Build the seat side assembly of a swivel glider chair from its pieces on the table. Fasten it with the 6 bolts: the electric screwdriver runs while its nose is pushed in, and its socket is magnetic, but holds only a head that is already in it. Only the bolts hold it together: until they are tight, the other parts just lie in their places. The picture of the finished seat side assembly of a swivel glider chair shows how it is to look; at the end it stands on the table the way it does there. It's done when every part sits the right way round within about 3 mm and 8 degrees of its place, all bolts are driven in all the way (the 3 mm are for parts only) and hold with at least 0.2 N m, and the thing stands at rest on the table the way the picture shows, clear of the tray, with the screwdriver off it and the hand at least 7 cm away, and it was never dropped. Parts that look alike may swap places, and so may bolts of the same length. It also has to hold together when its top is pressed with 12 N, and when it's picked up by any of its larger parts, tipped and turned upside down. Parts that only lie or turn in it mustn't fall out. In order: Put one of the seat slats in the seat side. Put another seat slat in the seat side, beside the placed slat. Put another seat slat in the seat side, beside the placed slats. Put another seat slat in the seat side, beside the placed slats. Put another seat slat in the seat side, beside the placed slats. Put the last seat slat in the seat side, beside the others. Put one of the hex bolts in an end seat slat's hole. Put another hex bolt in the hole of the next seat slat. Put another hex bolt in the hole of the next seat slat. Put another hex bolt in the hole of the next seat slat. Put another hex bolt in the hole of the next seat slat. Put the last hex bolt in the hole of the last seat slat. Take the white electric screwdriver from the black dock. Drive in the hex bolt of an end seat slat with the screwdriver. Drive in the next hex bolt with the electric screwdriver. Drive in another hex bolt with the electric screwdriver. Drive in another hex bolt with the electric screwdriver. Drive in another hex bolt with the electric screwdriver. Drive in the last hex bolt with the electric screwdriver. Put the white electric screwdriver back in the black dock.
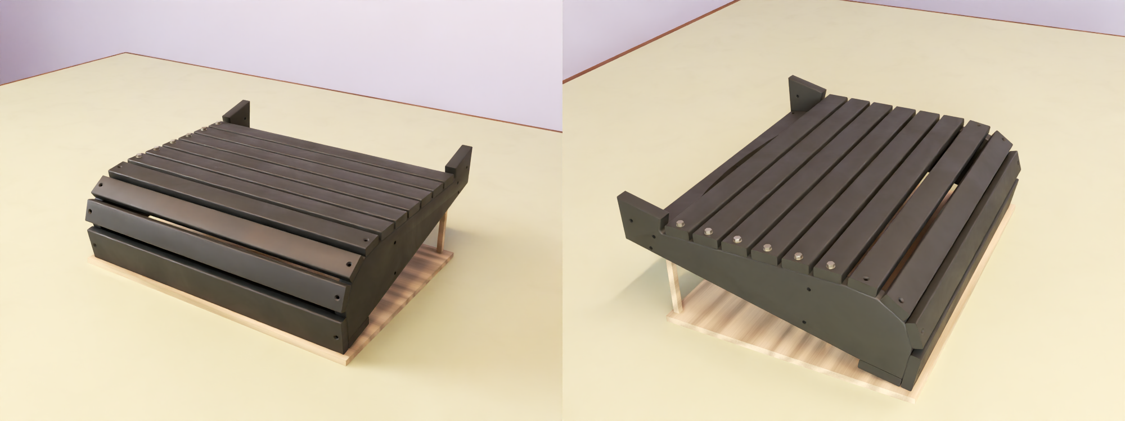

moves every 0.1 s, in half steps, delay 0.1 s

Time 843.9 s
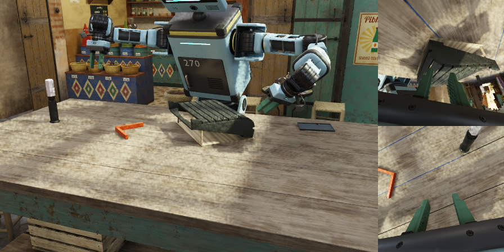C519 R386565662486597478414500551044e382530748 L569593568443568545421468447030e630537612

L518500505521474490500
L518498505521476490500e509494509
L519498503522476489500
L515500501519478489500
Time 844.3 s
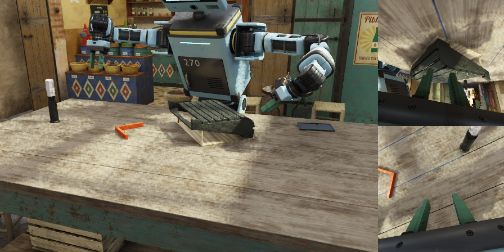C519 R386564662486596478414500551044e382530748 L573592569439566544431484429030e632537614

L513504505516480490500
L510500503513484493500
L508498502511488497500
L504500500508494497500
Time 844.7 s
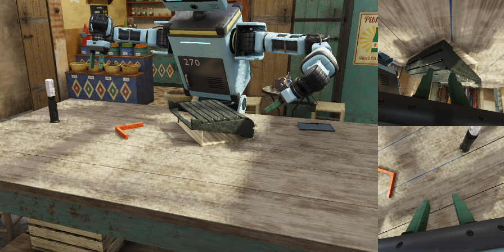C519 R386565662486597478414500551044e382529748 L576592569437565543441497419030e634537616

L503502499504496497500
hold
hold
hold
